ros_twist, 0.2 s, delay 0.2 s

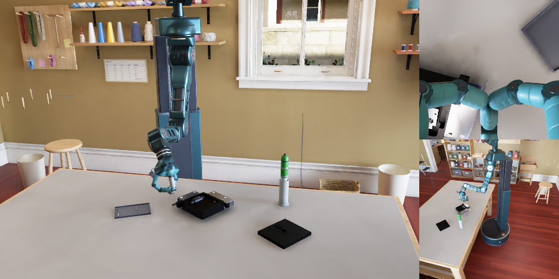R 469 -162 839, 0 1 -100, -97 -26 -1, 2, tips 0 -11 129, 8 4 129, -7 4 128. Base. Camera 1959 -369 1548, -92 24 -30, 26 96 -3

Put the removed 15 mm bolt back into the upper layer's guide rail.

twist: {linear: {x: -0.055, y: -0.210, z: -0.057}, angular: {x: -0.01, y: 0.00, z: -0.29}}
gripper: {position: 0.020}
thumb: {thumb_x: 0.000, thumb_y: 0.000, thumb_z: 0.000}
index: {index_x: 0.000, index_y: 0.000, index_z: 0.000}
middle: {middle_x: 0.000, middle_y: 0.000, middle_z: 0.000}
cmd_vel: {linear: {x: 0.000, y: 0.000}, angular: {z: 0.00}}
